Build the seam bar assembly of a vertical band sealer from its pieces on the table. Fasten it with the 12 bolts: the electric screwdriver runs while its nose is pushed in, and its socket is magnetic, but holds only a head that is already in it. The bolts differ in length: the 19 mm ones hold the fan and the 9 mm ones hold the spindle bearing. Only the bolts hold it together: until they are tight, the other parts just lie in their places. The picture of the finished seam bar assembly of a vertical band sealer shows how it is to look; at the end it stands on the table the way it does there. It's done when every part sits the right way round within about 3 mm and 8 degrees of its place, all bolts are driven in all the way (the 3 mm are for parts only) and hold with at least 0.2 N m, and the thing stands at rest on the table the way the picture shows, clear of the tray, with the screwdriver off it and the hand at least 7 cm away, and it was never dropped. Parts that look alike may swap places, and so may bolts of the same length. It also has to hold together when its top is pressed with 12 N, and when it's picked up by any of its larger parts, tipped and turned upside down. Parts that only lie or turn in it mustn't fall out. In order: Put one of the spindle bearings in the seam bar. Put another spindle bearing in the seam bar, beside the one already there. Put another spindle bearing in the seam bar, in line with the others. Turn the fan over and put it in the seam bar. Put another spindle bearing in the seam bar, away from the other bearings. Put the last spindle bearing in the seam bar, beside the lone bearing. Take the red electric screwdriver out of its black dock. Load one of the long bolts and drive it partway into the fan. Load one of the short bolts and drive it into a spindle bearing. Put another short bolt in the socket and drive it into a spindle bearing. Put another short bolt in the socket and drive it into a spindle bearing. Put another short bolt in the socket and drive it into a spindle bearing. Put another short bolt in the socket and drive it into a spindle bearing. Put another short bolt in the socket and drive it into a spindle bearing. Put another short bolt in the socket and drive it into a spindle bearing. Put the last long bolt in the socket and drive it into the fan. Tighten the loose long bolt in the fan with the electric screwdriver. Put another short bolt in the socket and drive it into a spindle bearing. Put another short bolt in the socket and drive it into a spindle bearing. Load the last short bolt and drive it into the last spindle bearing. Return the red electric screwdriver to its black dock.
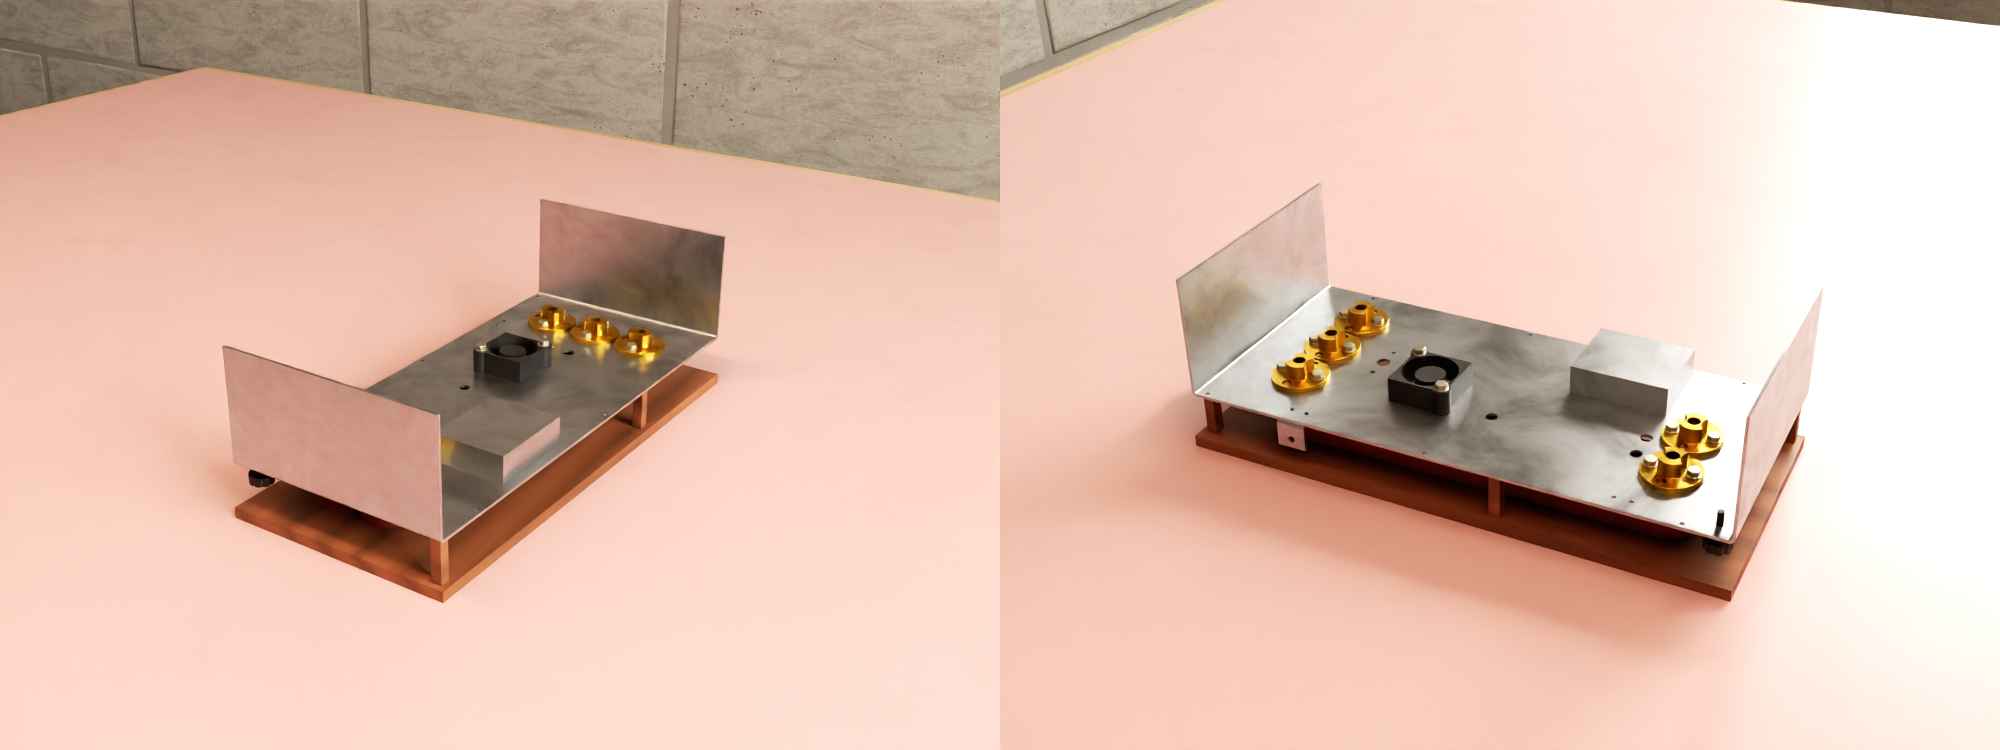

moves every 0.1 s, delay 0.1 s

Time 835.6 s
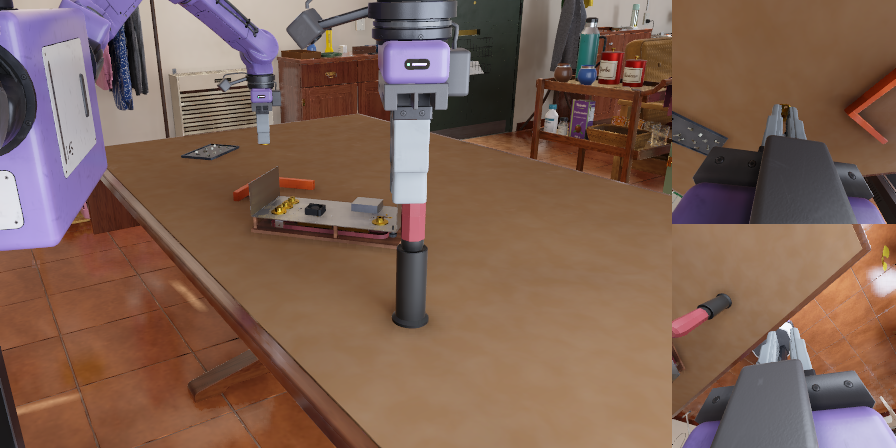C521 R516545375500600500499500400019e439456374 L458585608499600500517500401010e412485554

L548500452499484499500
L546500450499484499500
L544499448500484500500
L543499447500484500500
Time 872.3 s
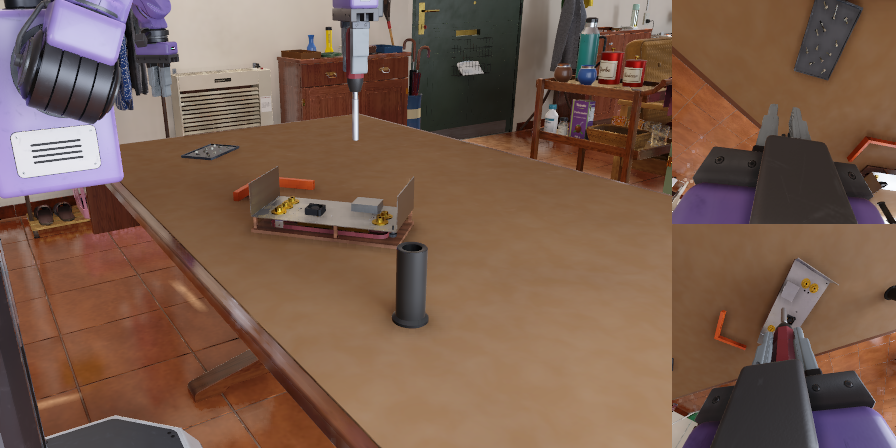C521 R508533515500600500533500406028e443461465 L386560639501600499596499472019e366457573

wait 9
R499499500 L500500500
R497501503 L502501501500503500500
R495503507 L505504502500507500500e506502504
R491508514500501500500 L510507505500515500500e513505506
R486513522e500504509 L516511508500522500500e519507509
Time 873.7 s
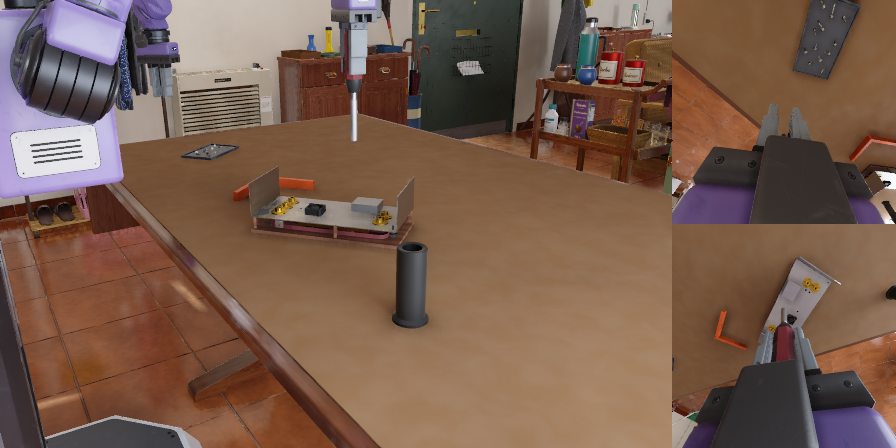C521 R507534517500600500533500406028e443462466 L388561639501600498594499465019e368458574

R481517530500502500500e503506509 L523514510500530500500
R477520535500502500500e507507508 L527518512500536500500
R477519535500502500500 L529519512500540500500
R479518532500502500500e507508511 L530520512501541499490
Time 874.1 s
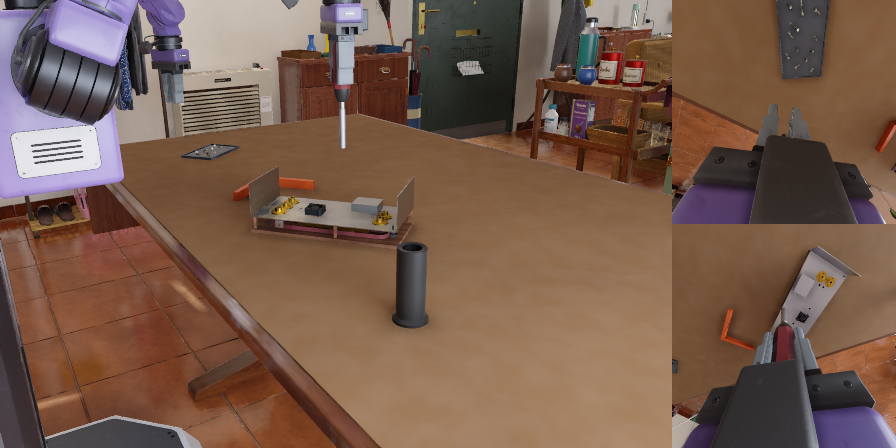C521 R500541527500600499531499405028e444464469 L396566643500600498575499433019e371462580

R484513525 L530521513501541499500
R488510518e507505504 L531521514501541499500
R493505510501501500500 L532521514500541500500
L532521514500542500500
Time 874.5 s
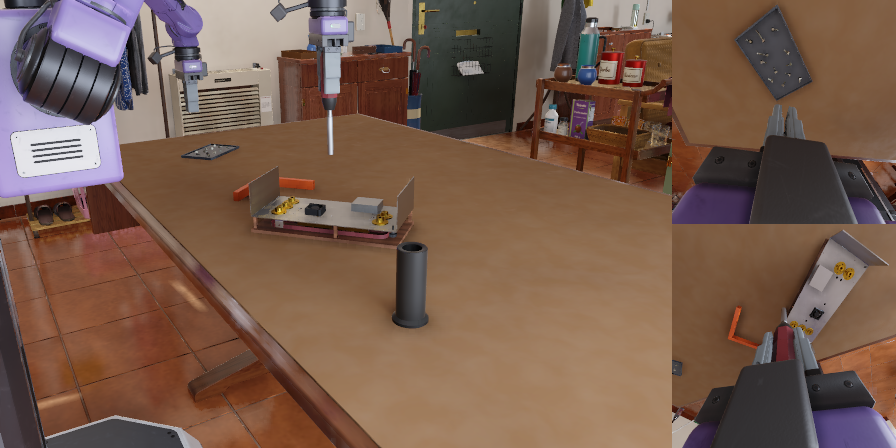C521 R496545534500600499530500405028e445466471 L405573648500600498536499407008e372468590

L532520514500542499500
L531520514501541499500
L528517513501537499500
L524515512501533499500
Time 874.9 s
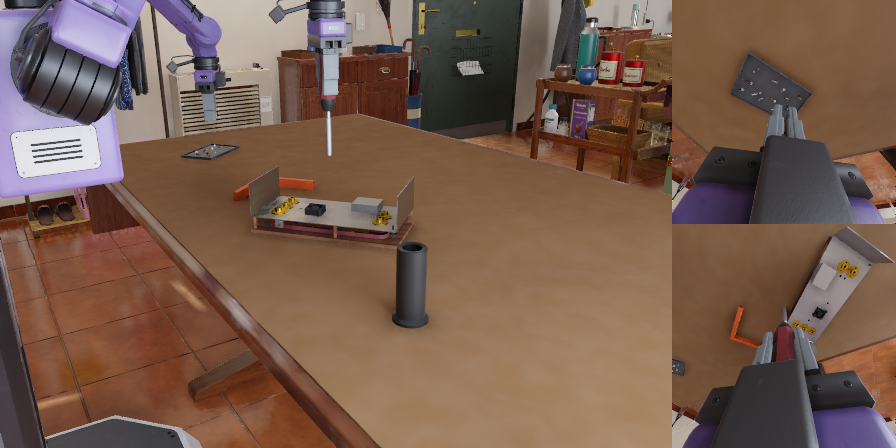C521 R496545534500600500529500404028e446466471 L416580653499600498490498400008e374477598

L519511509500526499500
L513508506500519499500
L507505503
L503502501501505500500
